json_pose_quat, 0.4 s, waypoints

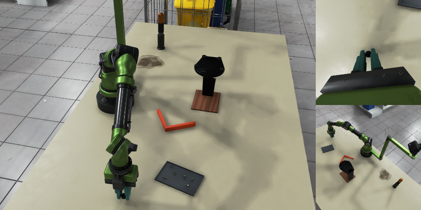R 203 -501 32, 0 0 -100, 100 6 0, 18. Camera 465 -1109 898, -19 77 -61, 97 23 -1
{"arm": {"position": [0.203, -0.501, 0.032], "rotation": [0.000, -0.684, -0.729, 0.000], "gripper": 0.018}}

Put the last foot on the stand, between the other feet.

{"arm": {"position": [0.262, -0.377, 0.118], "rotation": [0.004, -0.684, -0.729, -0.002], "gripper": 0.015}}
